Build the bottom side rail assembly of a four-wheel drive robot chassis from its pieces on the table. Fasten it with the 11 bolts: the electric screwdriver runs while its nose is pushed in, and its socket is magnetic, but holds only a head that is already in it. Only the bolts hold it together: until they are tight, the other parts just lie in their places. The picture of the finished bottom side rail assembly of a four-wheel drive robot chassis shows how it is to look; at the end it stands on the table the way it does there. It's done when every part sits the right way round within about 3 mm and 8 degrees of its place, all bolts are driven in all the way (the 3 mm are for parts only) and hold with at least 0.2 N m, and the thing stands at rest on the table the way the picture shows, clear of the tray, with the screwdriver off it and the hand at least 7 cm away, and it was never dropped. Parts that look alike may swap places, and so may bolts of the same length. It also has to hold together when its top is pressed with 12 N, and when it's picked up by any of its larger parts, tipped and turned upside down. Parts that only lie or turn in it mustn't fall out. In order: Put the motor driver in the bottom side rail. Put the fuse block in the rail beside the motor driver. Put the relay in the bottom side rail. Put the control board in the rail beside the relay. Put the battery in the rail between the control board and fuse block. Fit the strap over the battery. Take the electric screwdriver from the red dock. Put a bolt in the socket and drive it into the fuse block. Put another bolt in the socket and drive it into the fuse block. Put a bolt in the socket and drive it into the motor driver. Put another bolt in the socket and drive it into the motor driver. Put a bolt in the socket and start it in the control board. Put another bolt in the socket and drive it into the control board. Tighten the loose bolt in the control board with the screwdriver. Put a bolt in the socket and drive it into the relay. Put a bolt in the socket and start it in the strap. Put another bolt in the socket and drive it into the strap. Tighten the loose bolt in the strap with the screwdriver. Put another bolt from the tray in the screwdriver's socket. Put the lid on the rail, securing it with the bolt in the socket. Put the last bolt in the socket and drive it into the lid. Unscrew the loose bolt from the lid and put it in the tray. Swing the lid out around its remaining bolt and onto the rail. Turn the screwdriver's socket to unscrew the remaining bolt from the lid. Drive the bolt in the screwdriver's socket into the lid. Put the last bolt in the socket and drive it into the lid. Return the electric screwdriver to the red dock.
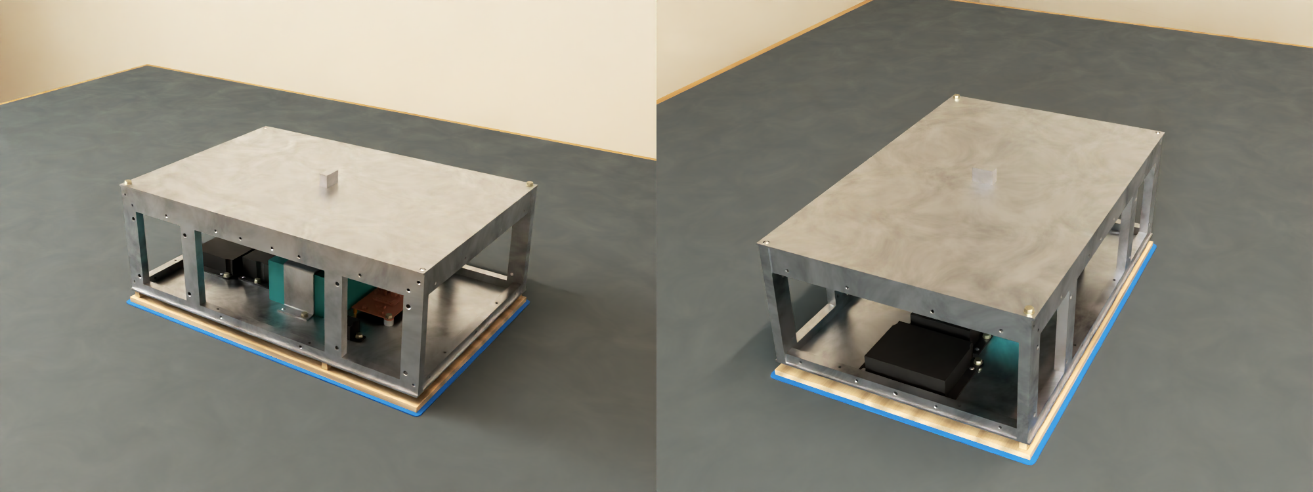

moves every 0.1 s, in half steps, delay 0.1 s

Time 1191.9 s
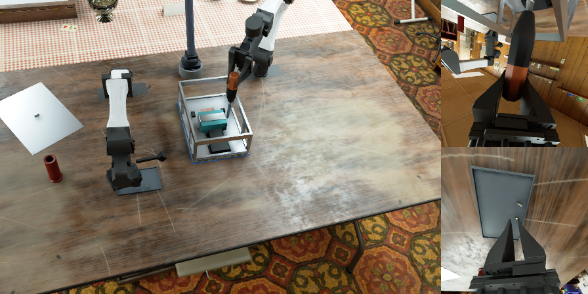C551 R457821463499600502552502415014 L536774542461530413591501459034

hold
R500500500500500500497
R500500500
hold
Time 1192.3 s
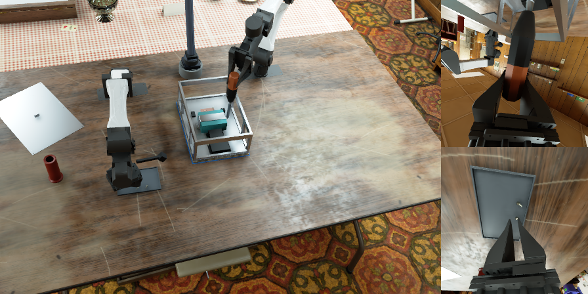C551 R457822463498600502552503415014 L536774542461530413591501459034

hold
hold
hold
R500498500500500500503
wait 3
R501500498500500500503
